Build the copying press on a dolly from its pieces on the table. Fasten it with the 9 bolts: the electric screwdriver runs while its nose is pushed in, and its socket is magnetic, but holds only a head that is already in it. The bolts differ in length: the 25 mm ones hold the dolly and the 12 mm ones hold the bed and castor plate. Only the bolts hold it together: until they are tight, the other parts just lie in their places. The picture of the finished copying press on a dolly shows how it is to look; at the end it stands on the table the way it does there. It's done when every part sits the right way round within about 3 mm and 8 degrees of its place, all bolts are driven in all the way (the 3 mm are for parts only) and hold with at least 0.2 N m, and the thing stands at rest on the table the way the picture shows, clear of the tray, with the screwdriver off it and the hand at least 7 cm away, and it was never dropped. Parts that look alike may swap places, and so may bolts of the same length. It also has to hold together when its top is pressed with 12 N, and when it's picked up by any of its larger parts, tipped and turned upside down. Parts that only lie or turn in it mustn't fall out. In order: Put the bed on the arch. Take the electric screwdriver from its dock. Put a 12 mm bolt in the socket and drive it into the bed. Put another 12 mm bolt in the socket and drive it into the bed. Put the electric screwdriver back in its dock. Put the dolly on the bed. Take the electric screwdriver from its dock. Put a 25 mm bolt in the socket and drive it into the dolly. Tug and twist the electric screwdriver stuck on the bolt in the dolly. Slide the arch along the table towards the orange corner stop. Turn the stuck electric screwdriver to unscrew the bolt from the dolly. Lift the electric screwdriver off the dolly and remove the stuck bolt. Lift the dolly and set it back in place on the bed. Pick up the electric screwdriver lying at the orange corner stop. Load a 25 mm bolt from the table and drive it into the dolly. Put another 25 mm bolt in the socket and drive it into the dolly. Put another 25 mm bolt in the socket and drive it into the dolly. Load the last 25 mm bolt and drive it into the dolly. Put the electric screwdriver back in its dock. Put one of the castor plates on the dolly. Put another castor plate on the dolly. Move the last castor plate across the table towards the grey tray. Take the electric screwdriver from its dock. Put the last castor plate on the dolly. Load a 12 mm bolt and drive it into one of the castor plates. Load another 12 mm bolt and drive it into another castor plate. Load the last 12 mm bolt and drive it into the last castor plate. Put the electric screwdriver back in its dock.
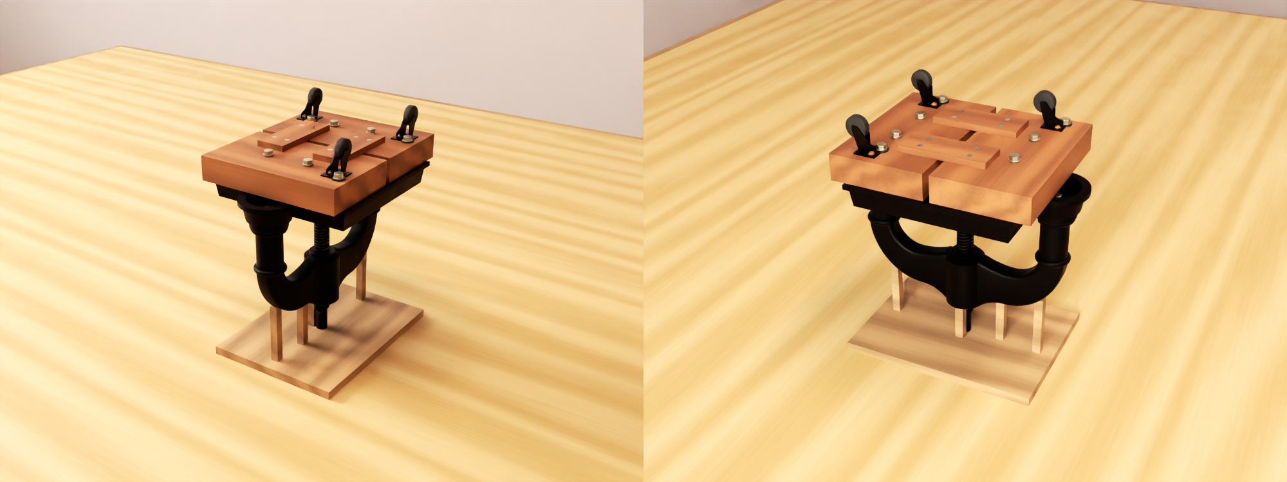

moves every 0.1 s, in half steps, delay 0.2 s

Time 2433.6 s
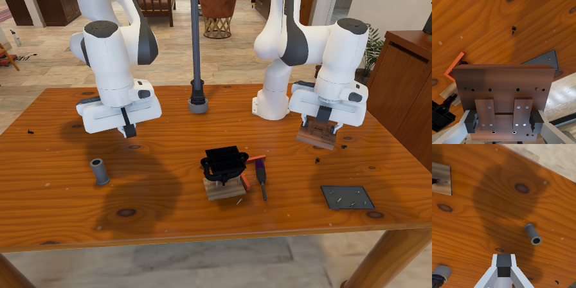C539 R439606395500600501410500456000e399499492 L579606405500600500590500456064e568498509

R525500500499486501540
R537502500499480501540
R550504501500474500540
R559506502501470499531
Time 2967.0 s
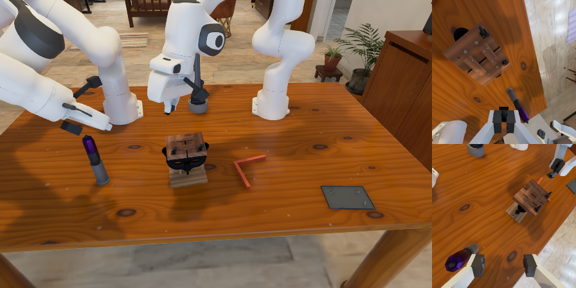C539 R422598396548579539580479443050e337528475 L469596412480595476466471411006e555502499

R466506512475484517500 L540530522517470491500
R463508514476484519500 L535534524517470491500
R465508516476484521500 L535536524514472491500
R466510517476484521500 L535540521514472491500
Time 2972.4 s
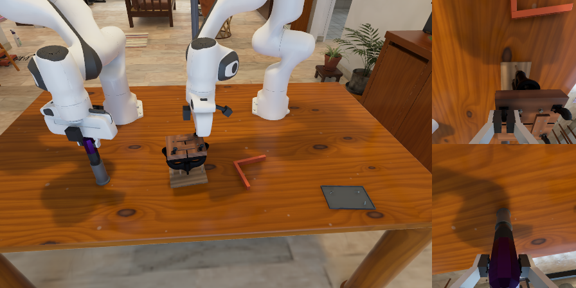C539 R403623404501600500599499484037e345514490 L487623423492600496520498402006e554503495

hold
hold
hold
hold
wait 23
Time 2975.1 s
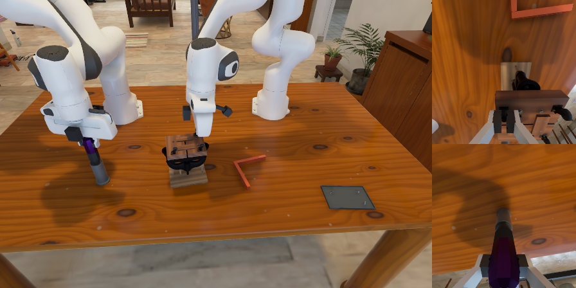C539 R403623404501600500599499484032e345514490 L487623423492600496520498402006e554503495

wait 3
L499502501499500501500
L497502500499500504500
L499502499499502507500
hold
L499504501
hold
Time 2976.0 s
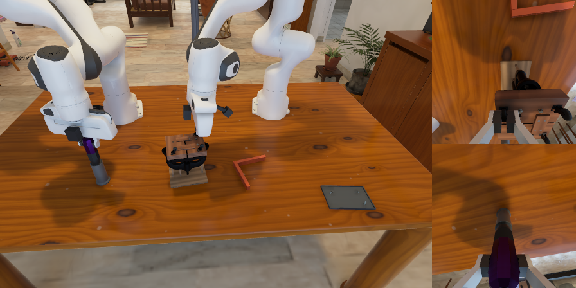C539 R403623404501600500599499484032e345514490 L487623423489599496519498402006e554503495

hold
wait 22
L497502500500500497500
L499502501500498494500
L500502500501498493500
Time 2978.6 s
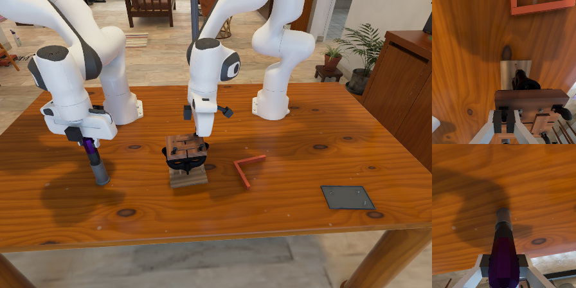C539 R403623404500600500599500484032e345514490 L487623423489599495519498402006e554503495

hold
L499504501
L500504500
hold
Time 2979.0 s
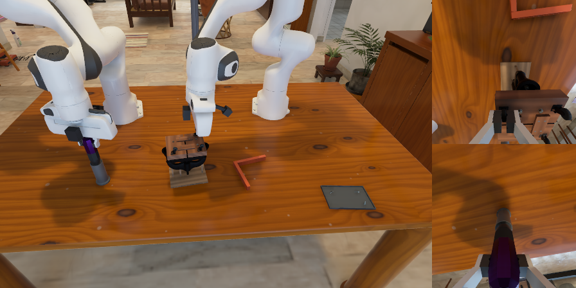C539 R403623404500600500599500484032e345514490 L487623423492600496520497402006e554503495

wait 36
L500504500501500499515
R500494500 L500504500501500499508
R501486501
R503474500 L499502499
R501458499
R500442500
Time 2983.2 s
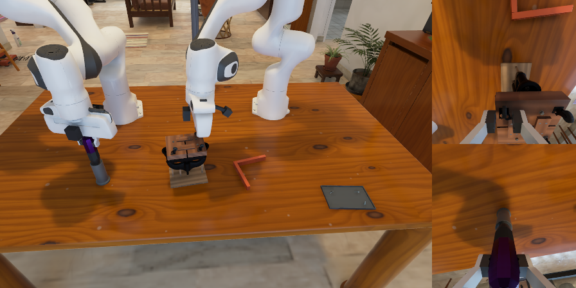C539 R403621404501600500599499484032e344514492 L487624423493600496520498402015e554503494

R500430500
R506422500500502500500
R513420499501506501500e499498524
R525422497501512501500 L501498501
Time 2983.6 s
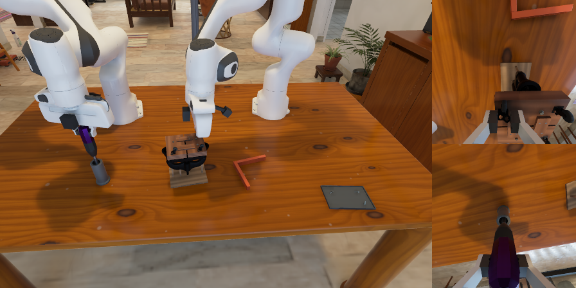C539 R403610404500600500599499484032e342515497 L487623423493600496520498402015e554503494

R538428496500520500500 L501494501
R552436498500526500500 L503488500
R565444500500530500500e537476488 L507480499500502500493
R576452500500532500500 L518474496
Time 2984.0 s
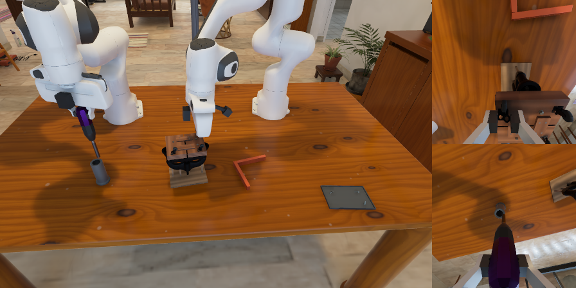C539 R408594404500600500597500474032e342515501 L487623423493600496520498402015e554503495

R585458500500534500500 L534472491
R586462501500534500500e556472480 L554476486499502499500
R586466501499534499500 L569482484500504497500
R585470502500534497500 L583492481
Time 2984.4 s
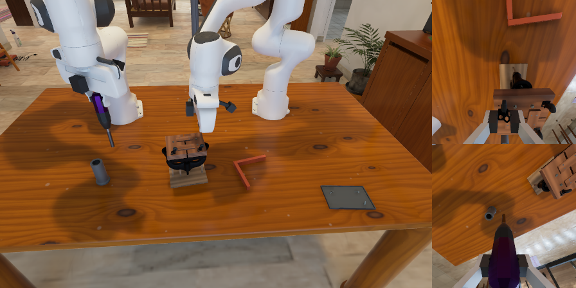C539 R426583404500600500585500448032e354507496 L493617422493600496519498402015e558501501

R583470501501534499500e564476487 L592500481501504499500
R586470501500534500500 L597510478501504499500
R588472502499534501500 L599516477500504497500
R586472501499534499500e572484493 L597520478500504497500
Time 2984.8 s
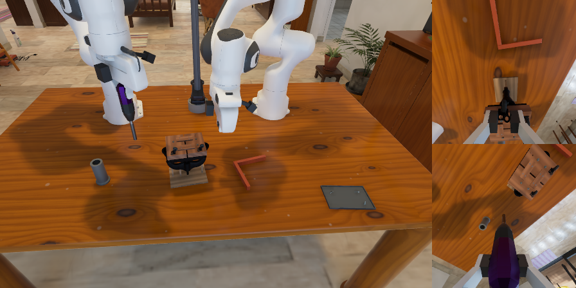C539 R445576404500600500569500427032e368502493 L511616418493600497515498401015e562499504

R588474499499534499500 L596520480500504497500
R585476500499534499500 L596522480
R586476501500534500500 L596524477500502497500
R586478501500534500500 L599524477501504496500
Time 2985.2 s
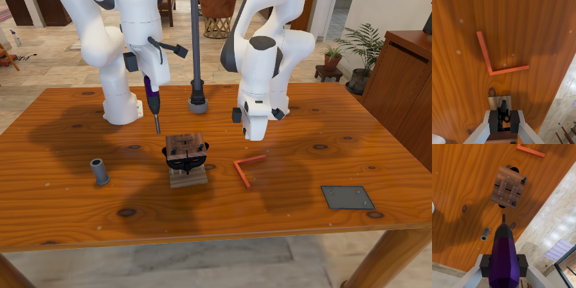C539 R463571404500600500547500412032e384499491 L532620413494600497512498401015e565499503

R589480501499534499500 L599524477500504497500
R589480501499534499500 L597524475500504497500
R589480501500534500500 L596526477500504497500
R589482501500534500500 L595528475500504497500
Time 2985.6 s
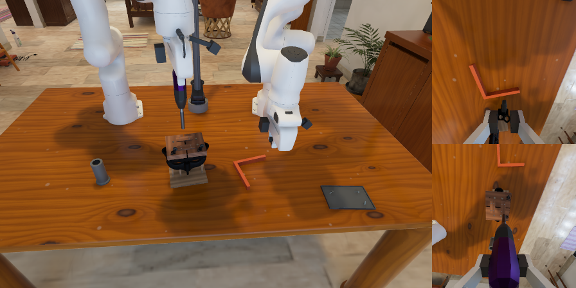C539 R480567404500600499525499403032e398499491 L551625409496600498509498400015e568500499

R588484499499534499500e582522502 L595528475500504497500
R589492501499534499500 L595532475
R585500500500534500500 L593532474500502497500
R579508500500532500500 L590532477500504497500
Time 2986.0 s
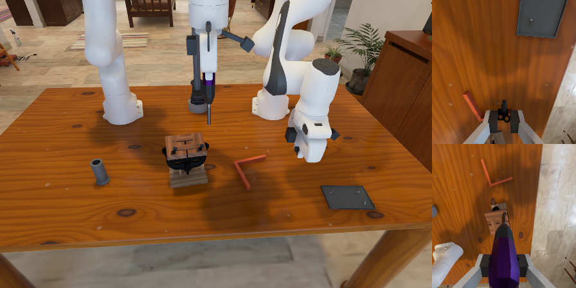C539 R502563405500600499495499400032e422505493 L574631403497600499505499400015e572504489

R566514498499528499500e557532491 L590530480500504497500
R551520500499520499500 L590534480500504497500
R535518498499514499500 L590538480500504497500
R520514500500508500500 L588542480500504497500e524534450
